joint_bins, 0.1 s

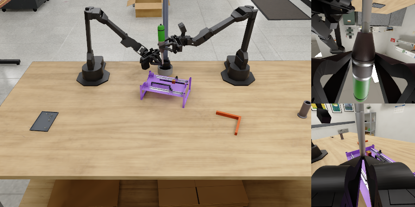R joints 94 5 130 -116 53 -39, 174 -28 167, 67 72 -19, 73 -68 -1, 1. L joints 76 -2 121 -1 -29 -2, 180 -32 289, 23 -97 1, 97 23 4, 36. Camera 1519 -42 956, -78 -1 -63, -1 100 -1

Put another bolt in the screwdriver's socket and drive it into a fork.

128 128 128 128 128 128 0 128 128 128 126 128 130 101
